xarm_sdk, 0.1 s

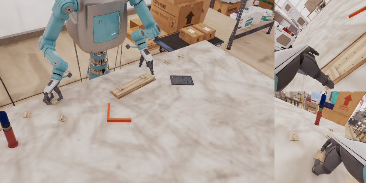R 387 -500 4, 41 -1 -91, 13 -99 6, 22, tips 17 21 107, 17 71 108, 6 45 63. L 478 89 84, 5 -1 -100, -99 -11 -5, 72, tips 15 12 123, 15 -106 124, 6 -44 74. Base. Camera 1546 -823 1060, -60 48 -64, 58 81 6
right.set_servo_cartesian([387.1, -499.8, 4.4, 176.1, -23.8, 8.8])
right.set_gripper_position(197)
right.move_thumb(16.9, 20.9, 106.7)
right.move_index(16.9, 71.4, 108.2)
right.move_middle(6.3, 45.0, 62.5)
left.set_servo_cartesian([477.6, 88.9, 83.9, -177.3, -0.6, -83.7])
left.set_gripper_position(636)
left.move_thumb(15.1, 12.0, 123.1)
left.move_index(15.2, -105.7, 123.5)
left.move_middle(6.2, -43.8, 74.4)
base.move(0.0, 0.0, 0.0)

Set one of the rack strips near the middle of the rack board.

right.set_servo_cartesian([387.6, -495.6, 19.4, 176.6, -24.0, 9.1])
right.set_gripper_position(63)
right.move_thumb(16.7, 25.2, 105.3)
right.move_index(17.8, 65.3, 106.3)
right.move_middle(6.3, 45.0, 62.4)
left.set_servo_cartesian([476.0, 98.6, 88.9, -180.2, -2.0, -83.7])
left.set_gripper_position(633)
left.move_thumb(15.2, 11.9, 123.3)
left.move_index(15.1, -105.8, 123.5)
left.move_middle(5.7, -43.7, 74.2)
